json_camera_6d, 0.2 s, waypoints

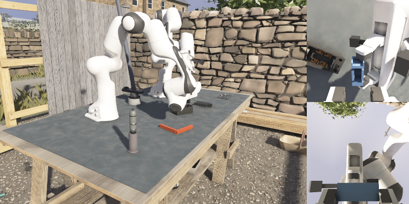R 210 -120 1463, 33 -54 77, -89 9 44, 42. L 221 -178 1482, -1 98 -21, -45 -19 -87, 28. Camera 490, 2 -96 -27
{"right": {"position": [0.210, -0.120, 1.463], "rotation": [0.310, 0.834, 0.457, -0.893, 0.091, 0.440], "gripper": 0.042}, "left": {"position": [0.221, -0.178, 1.482], "rotation": [0.893, -0.090, -0.441, -0.450, -0.193, -0.872], "gripper": 0.028}}

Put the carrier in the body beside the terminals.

{"right": {"position": [0.209, -0.120, 1.463], "rotation": [0.307, 0.833, 0.460, -0.895, 0.089, 0.436], "gripper": 0.038}, "left": {"position": [0.216, -0.150, 1.480], "rotation": [0.893, -0.090, -0.441, -0.450, -0.194, -0.872], "gripper": 0.028}}
